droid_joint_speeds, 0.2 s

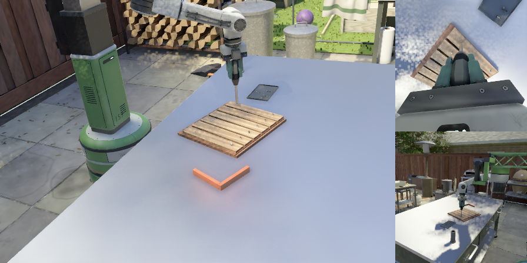R joints 67 101 -110 111 -87 68 -87, 718 -102 920, 0 0 -100, 78 62 0, 31. Torso joints 408. Base. Camera 1340 -1515 1559, -44 75 -50, 89 45 -10

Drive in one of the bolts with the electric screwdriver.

[-0.02, -0.03, -0.03, -0.01, -0.04, -0.02, 0.02, 1.00, 0.000, 0.000, 0.000, 0.00]
